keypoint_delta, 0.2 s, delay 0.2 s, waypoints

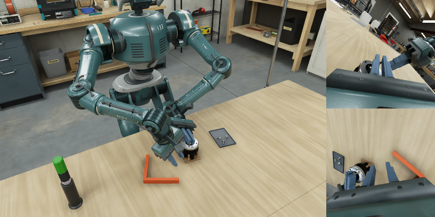R 22 640 617, 33 94 11, -63 30 -71, 30. L 75 620 691, 29 0 -96, -87 -41 -27, 8. Base. Camera 721, -3 56 83, 100 5 0

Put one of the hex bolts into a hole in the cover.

R501499500500501500500501499 L502501500504504501496500499 B500500500
